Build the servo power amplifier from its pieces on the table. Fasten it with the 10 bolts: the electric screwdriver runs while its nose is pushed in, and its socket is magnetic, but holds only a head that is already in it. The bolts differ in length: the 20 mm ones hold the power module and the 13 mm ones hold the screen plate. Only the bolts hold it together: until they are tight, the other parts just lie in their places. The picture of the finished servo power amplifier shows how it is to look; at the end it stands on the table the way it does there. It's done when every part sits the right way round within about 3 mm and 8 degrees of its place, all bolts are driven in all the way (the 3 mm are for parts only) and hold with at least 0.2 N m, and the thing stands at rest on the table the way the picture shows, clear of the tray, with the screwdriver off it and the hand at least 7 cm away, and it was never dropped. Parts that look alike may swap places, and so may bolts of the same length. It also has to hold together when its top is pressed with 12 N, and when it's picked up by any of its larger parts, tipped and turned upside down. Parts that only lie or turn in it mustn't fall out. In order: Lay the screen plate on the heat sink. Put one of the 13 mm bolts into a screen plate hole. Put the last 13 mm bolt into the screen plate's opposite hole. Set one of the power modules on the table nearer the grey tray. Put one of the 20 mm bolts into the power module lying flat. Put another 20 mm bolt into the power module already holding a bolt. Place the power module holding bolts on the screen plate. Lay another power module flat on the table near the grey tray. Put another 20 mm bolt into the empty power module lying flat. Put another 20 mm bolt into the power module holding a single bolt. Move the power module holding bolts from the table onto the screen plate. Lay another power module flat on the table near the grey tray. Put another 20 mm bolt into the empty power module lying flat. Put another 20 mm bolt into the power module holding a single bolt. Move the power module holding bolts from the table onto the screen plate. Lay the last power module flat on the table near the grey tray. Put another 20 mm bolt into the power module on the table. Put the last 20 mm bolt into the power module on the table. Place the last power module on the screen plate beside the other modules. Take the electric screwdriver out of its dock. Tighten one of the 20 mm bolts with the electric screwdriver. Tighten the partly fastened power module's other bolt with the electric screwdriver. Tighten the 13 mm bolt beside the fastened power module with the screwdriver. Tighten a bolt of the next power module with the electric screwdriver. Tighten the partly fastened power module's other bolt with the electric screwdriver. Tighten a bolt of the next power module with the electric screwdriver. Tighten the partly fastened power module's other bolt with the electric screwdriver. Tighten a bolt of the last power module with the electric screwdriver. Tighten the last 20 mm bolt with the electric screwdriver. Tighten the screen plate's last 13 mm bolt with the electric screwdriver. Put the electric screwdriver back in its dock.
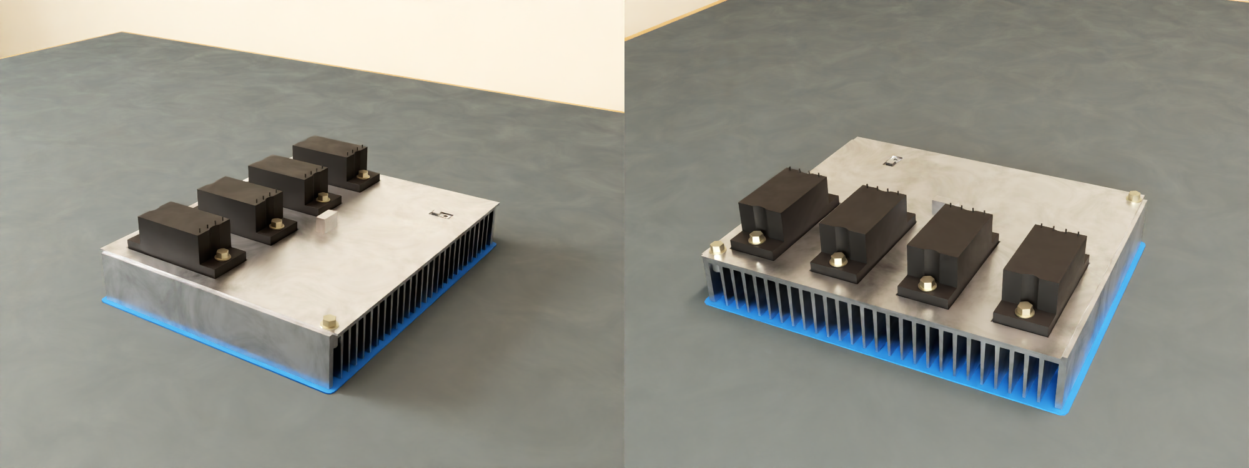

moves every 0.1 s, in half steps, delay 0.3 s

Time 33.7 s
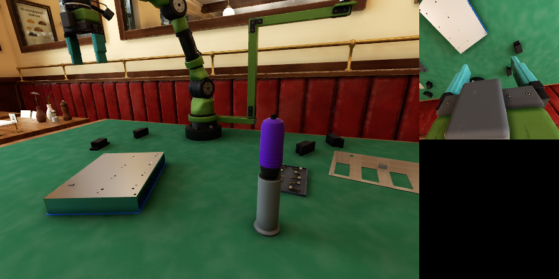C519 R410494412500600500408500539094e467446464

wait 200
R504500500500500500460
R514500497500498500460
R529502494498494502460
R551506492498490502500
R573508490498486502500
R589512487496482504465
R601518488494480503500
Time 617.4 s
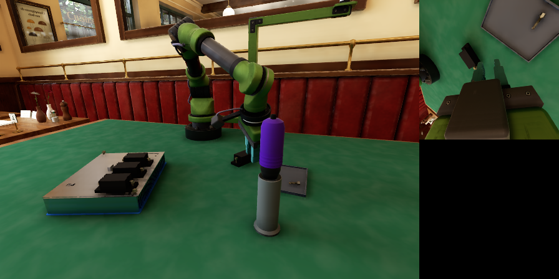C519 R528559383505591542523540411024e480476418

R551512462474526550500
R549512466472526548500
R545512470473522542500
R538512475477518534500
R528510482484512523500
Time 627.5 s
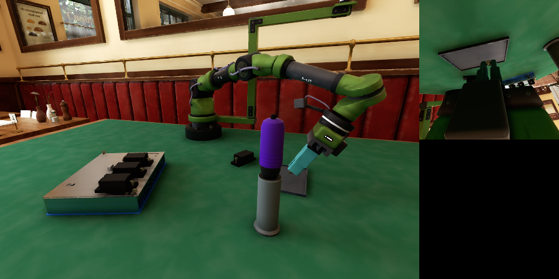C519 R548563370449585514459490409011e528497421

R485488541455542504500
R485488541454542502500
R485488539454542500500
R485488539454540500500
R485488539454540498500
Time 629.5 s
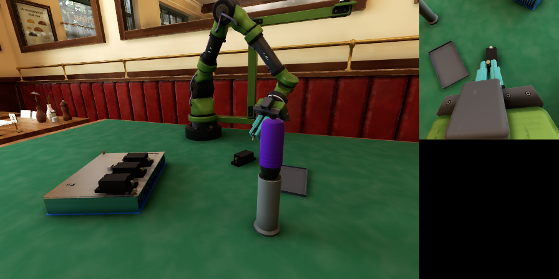C519 R531553411444567452432494573011e513456446

hold
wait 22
R500504500
R500510500
R500520500
R498532500
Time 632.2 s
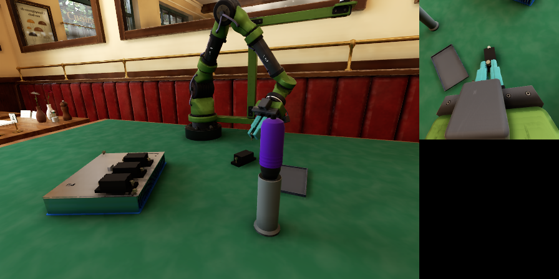C519 R531554412444566451434500575011e514456445

R498542502500502498500
R498544502
R498538500
R498528500e508522477
R500518502
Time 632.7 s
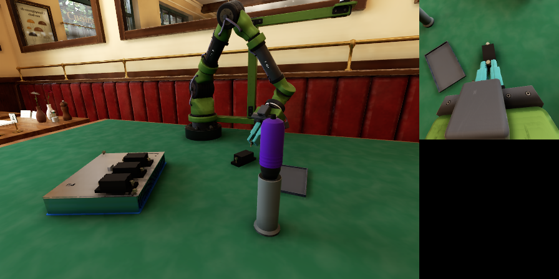C519 R531561412443567451435500576011e517460442

R500510500e497514482
R502504500
hold
hold
hold
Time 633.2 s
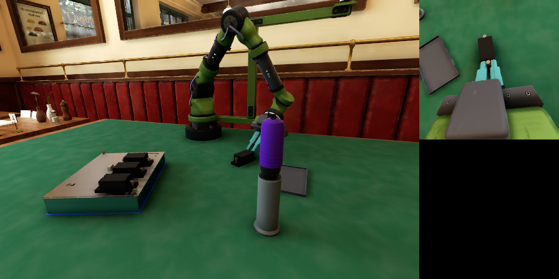C519 R530568412444567451435500576011e519465436

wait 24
R502500498
hold
hold
hold
hold
hold
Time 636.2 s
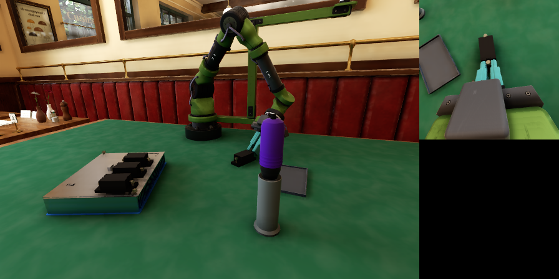C519 R531568412444567451435500576011e518466436

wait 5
R502502500
R502504500
R500506500
hold
R498506500500500500500
hold
hold
hold
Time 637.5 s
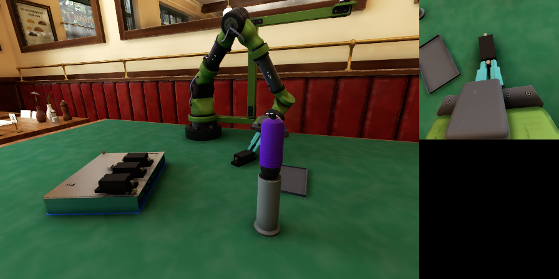C519 R531568412443566451435500576011e519466436

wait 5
R498506498
R498504498
R498504500
hold
R498502502
hold
R496502502
R496502500
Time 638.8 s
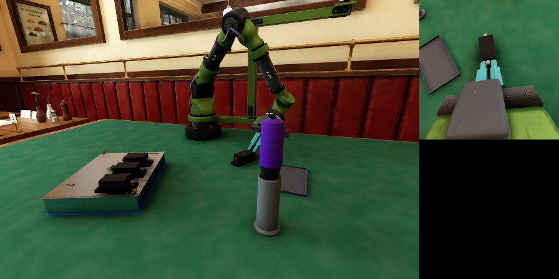C519 R531568412443566451435501576011e519466436

R496502496
R498502496
R502502496
R504502498
R504500500
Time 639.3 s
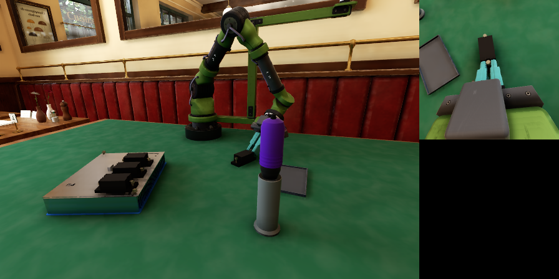C519 R530568412443566451435500576011e519466436

R502500502
R500500504
R500502504
R500502500
R498504498
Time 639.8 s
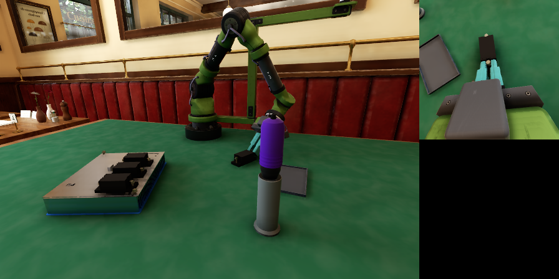C519 R531569412443566451435500576011e519466435

hold
hold
hold
hold
hold
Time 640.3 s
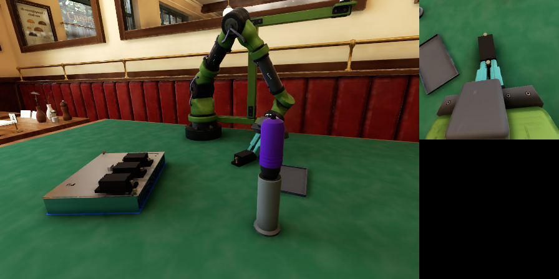C519 R531569412443567451435500576011e519467435

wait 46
R500502500
R500504500
R500502500500500500514
R500500500500500500508
hold
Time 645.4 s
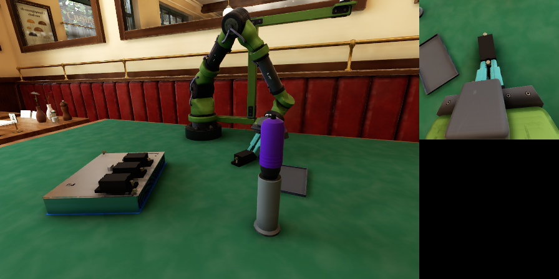C519 R531570412443567451435500576011e519467435

hold
hold
hold
hold
R500498500
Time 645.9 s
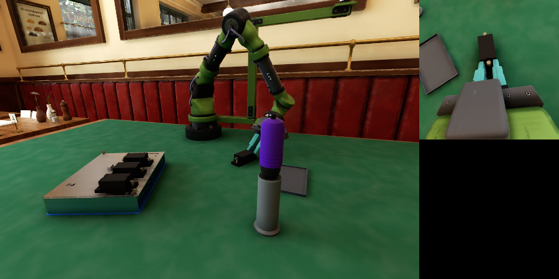C519 R531570412443567451435500576019e520467435

R498494502
R500484502
R502476502502500498500
R500470500506502495500
R496466496511502489500
R489468491520500480500
R481474486529500470540e404456518
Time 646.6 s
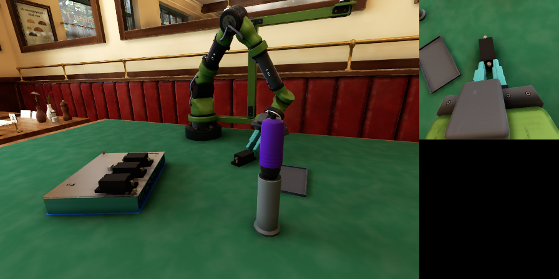C519 R531566412444568452435500576019e518465437

R475482482535502463540
R475488482537502459540
R479494482531500458540
R483498483525500466528
R489500487516500477500
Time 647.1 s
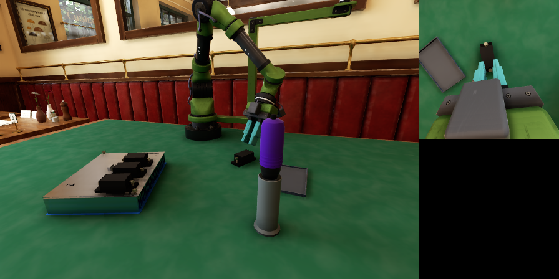C519 R526559409464589472436498576027e497454442

R493502493509500487500
R496502498504500494500
hold
hold
hold
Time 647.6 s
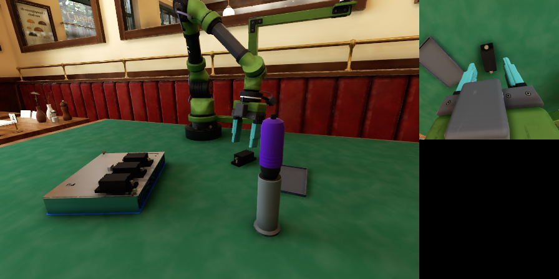C519 R523558406486598489435500576062e481451445

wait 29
R500504500500500500488
R500512500
R500522500
R502534500
R502538500e503520468
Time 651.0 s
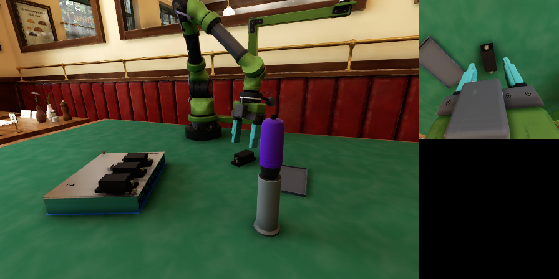C519 R523559406486598489435500576062e481452444

R502534500498500500500
R502528500
R502520500
R502512500
R500508500
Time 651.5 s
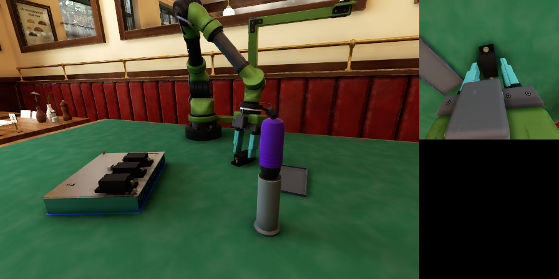C519 R523568406486598488435500576050e482456438

hold
R500502500
hold
hold
hold
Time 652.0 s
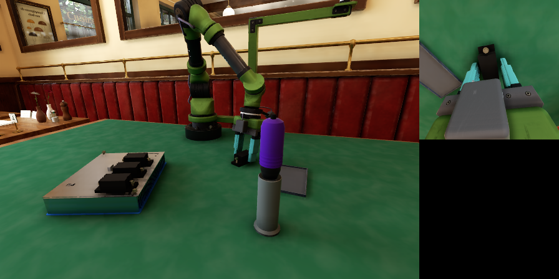C519 R524571406486598488435500576050e483457436

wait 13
R500500500500500500460
R500500500500500500460
R500500500500500500460
R500500500500500500460
R500500500500500500466
hold
hold
hold
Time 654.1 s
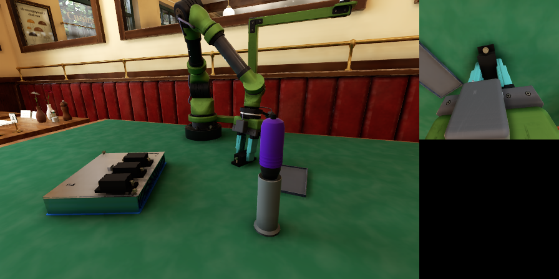C519 R524571406486598488435500576034e483457436

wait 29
R500498500
R500496500
R500490500
R500480500
R498470500500498500500
R494464500502494500500
R486460497504488500500
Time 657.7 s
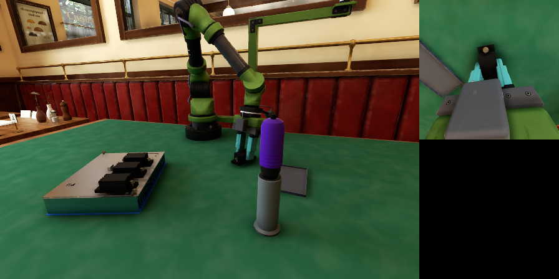C519 R524569406486598488435500576033e483457436

R473460492508476501500
R457462488510462501500e458490529
R443468487514448499500
R435474487514440499500
R431480486514436499500
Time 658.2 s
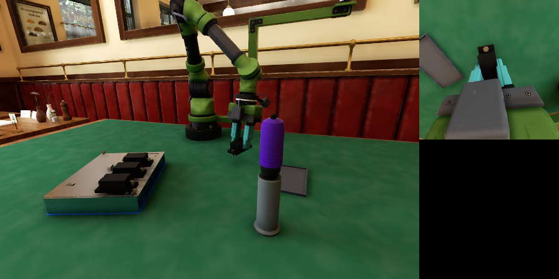C519 R519559405488599491425497566033e479452444

R431482486512436497500
R433482487510436495500e440512519
R433484487508436495500
R431486488509436493500
R430488492507436493500
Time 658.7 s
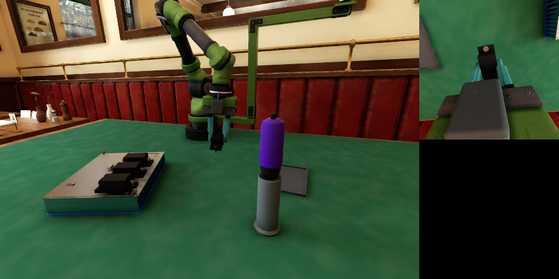C519 R501552401494600498401494515033e464452451

R430490492503436492500
R430490492501434490500e444526526
R428492494501434490500
R428494498499436490500
R430498498497436490500
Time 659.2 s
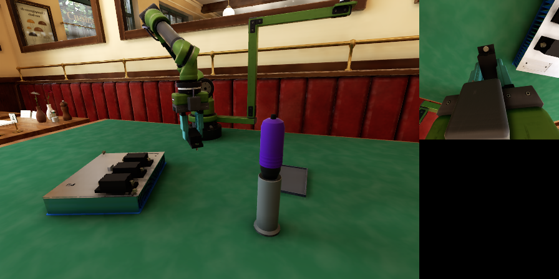C519 R482549398501600502410502456033e449456458

R428500500495436490500e452534528
R426502502491436489500
R427506504489438491500
R429514506489442491500
R437518505491450493500
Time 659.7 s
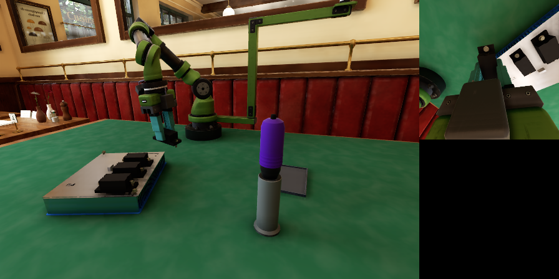C519 R462548398511599503452508413033e434465466

R453522506492462495500e493506511
R469522506494474498500e508490503
R486516503e508490499
R496510500498496500500e506494495
hold
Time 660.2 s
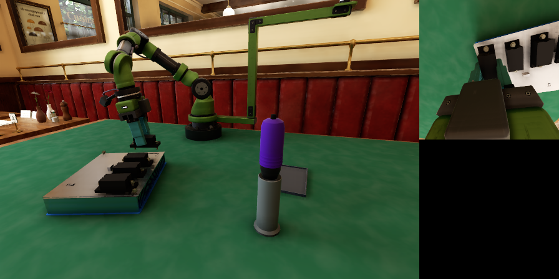C519 R446553400517599501496501400033e427471472

R500502500
hold
hold
hold
hold
hold
